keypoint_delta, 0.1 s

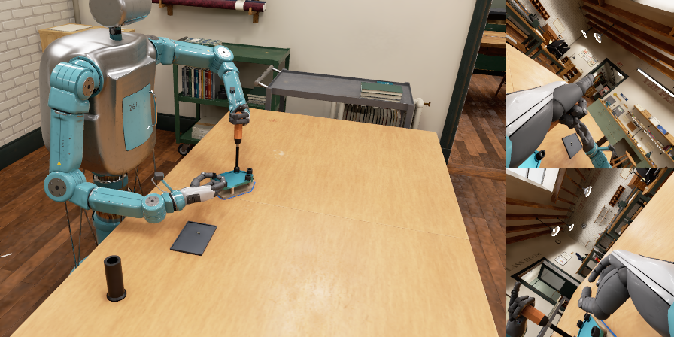R -86 643 1218, 42 -19 89, 91 -1 -43, 5, tips 18 33 106, 18 61 108, 6 43 74. L -69 523 1396, -64 -11 -76, -77 4 64, 0, tips 64 -96 80, 22 -37 61, 5 -35 57. Base. Camera 783, 2 45 89, 100 -4 0

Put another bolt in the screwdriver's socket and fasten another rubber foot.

R500500500496500502504500498t500500500i500500500m500500499 L500501500500500501500500501t500500500i500497497m501495497
